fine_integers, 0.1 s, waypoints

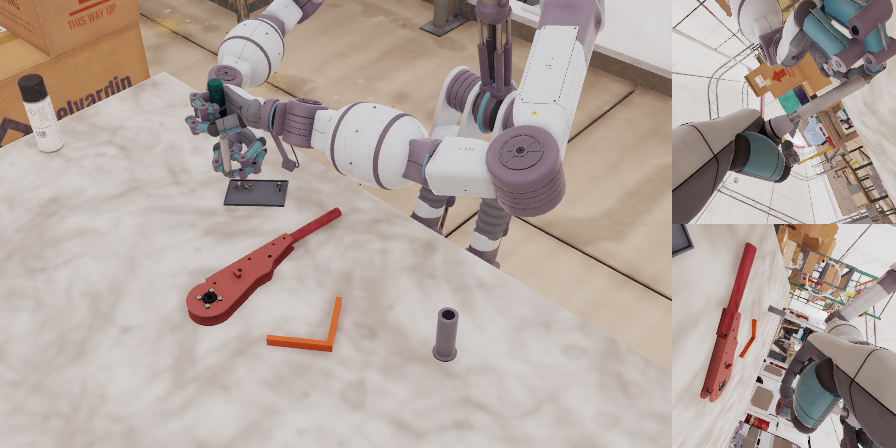R 585 -210 952, 90 37 -22, -37 93 4, 0, tips 25 50 133, 28 67 135, 9 55 79. L 652 -238 1118, 88 -48 -1, 48 87 -9, 0, tips 47 -76 128, 30 -50 81, 8 -50 80. Base. Camera 1337 900 1970, -52 -54 -66, -70 71 -3
58545,-20986,95223,-3134,17746,3032,0,2519,4966,13296,2753,6734,13502,866,5538,7861,65235,-23811,111790,3274,15699,-4641,0,4711,-7617,12825,2965,-4991,8092,770,-5000,8008,0,0,0

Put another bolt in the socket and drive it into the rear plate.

58534,-20990,95321,-3146,17761,3023,0,2733,6745,12187,3141,5072,12336,864,5540,7852,65235,-23811,111512,3320,15639,-4671,0,4607,-7876,12670,3112,-5790,7391,761,-5294,7788,-1,35,-2
